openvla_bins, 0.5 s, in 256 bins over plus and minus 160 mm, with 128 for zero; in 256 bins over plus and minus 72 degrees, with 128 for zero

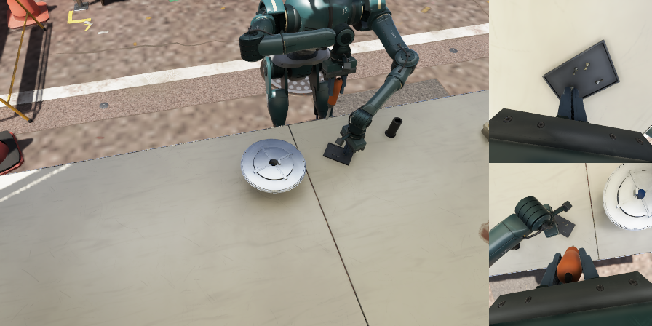R 340 -267 1228, 7 75 66, -96 22 -15, 32. L 435 -46 1407, 0 56 83, -35 -78 52, 2. Base. Camera 1914, 0 -56 -83

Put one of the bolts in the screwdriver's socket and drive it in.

84 159 114 128 115 109 1 103 109 107 121 107 146 0 128 128 128
